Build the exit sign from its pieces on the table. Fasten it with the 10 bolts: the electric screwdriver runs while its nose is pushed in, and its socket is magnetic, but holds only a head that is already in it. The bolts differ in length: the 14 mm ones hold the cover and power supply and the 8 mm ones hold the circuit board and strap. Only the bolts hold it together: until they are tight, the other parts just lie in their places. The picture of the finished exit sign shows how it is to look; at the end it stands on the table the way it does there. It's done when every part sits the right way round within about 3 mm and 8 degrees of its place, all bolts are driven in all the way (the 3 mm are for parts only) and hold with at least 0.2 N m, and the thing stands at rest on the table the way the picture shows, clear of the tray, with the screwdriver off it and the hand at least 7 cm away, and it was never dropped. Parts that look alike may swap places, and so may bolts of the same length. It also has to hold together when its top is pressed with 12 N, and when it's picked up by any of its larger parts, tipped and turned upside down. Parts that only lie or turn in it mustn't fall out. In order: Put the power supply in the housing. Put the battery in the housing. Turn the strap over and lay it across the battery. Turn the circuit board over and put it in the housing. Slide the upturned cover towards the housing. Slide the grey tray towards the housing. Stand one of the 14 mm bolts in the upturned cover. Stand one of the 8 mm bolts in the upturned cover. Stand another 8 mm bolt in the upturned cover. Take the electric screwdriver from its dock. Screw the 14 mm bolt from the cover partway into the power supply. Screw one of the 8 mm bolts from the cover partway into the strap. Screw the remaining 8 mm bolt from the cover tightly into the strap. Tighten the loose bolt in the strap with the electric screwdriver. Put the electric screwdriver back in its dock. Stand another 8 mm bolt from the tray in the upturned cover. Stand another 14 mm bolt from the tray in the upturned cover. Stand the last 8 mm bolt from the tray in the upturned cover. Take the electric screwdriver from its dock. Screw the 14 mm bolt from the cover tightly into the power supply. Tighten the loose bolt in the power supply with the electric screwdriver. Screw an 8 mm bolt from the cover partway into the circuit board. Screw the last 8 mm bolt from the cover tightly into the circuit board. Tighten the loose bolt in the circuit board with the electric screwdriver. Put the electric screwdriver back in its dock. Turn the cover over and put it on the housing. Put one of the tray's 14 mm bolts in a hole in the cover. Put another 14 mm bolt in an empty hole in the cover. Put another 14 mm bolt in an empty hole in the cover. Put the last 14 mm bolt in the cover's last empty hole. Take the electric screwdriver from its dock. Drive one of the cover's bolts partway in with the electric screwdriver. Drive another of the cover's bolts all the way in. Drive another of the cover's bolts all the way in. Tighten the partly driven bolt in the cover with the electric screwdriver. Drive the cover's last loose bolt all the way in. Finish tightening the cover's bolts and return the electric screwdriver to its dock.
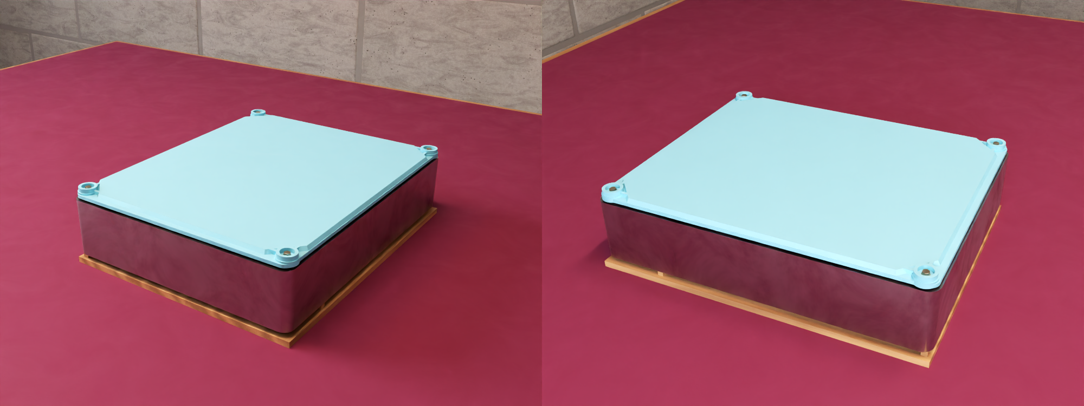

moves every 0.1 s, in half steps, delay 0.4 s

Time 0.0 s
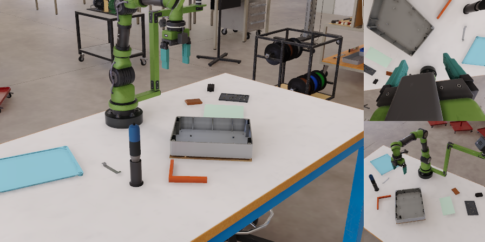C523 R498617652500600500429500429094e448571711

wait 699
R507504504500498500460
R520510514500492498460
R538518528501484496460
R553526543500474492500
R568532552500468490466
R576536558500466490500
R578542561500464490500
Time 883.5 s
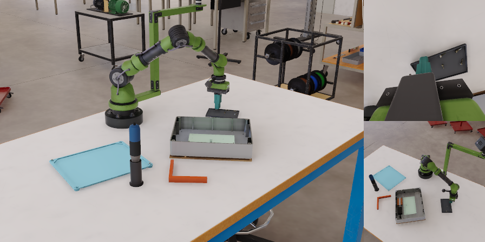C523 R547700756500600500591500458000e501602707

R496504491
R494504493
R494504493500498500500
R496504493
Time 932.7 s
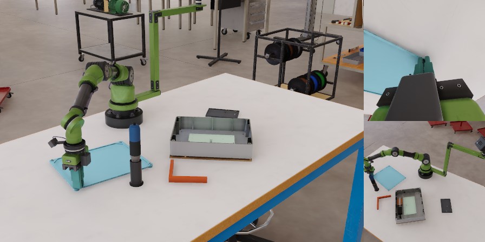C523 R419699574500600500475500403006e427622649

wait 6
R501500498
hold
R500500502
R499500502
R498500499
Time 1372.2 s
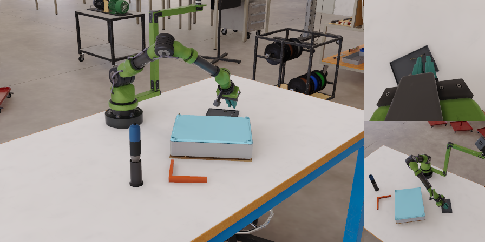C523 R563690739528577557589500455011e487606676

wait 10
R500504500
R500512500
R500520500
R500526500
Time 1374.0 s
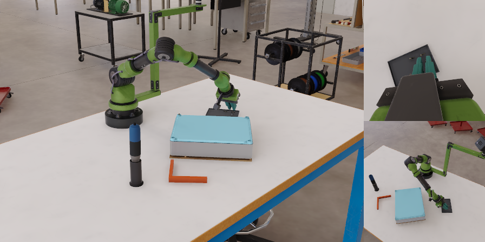C523 R563694739529577557590500456011e488608675

R498502500
hold
hold
hold
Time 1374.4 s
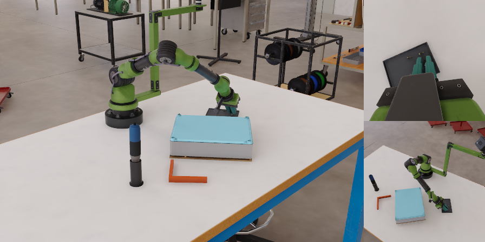C523 R563697739529577557590500456011e489611675

hold
R500504502
R500508502
R500510500
R501508498
R502508500
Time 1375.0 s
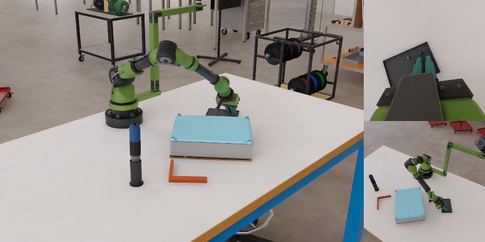C523 R563698740529577557590500456011e489611675

R500500500
R500500500
hold
hold
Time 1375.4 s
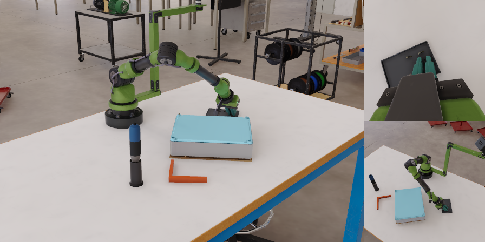C523 R563699739529577557590500456011e490612674

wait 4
R500500500500500500497
hold
hold
R500500500500500500497
hold
hold
hold
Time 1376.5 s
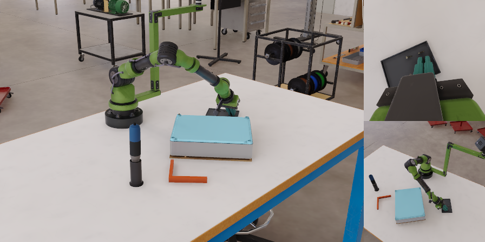C523 R563699739529577557590500456007e490612675

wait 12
R500492502
R500478502
R500456502
R502430501
R502418493494500501500
R504422472479500505500
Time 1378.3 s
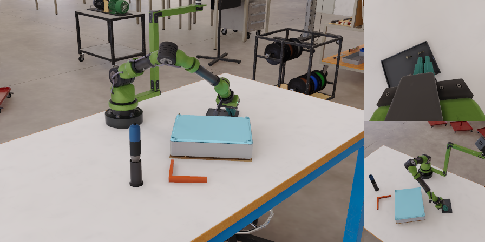C523 R563698740529577557590500456006e489610675

R504444450461500509500
R508478428446500513500
R509500416436500515500
R505504410432500518500
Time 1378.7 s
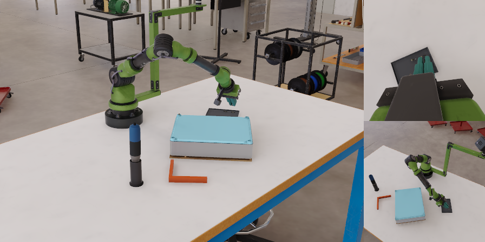C523 R563683738528579554589499455006e484599680

R503502409431498523500
R500498407433498528500
R499496408436500532500
R497494408438500533500
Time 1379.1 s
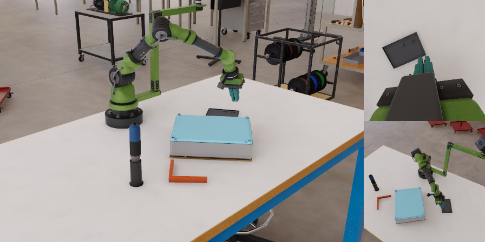C523 R565678723519597517590490458006e486590697

R494492415440500535500
R493492419445500536500
R493502436456500529500
R497518464473500517500
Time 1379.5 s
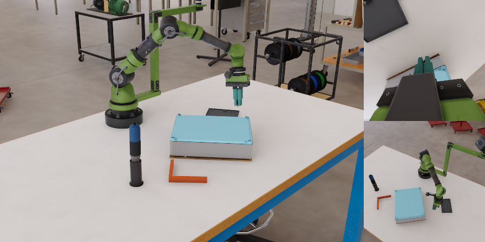C523 R565677703498596471593490464006e495595709

R501524485
R499516494497500503500
hold
hold
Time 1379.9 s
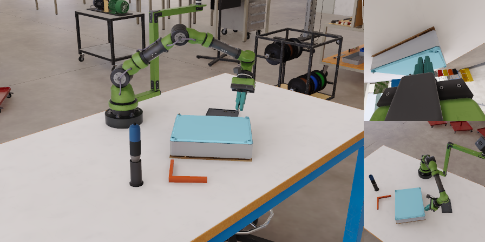C523 R563676688479577440594499465006e504605717

hold
hold
hold
hold
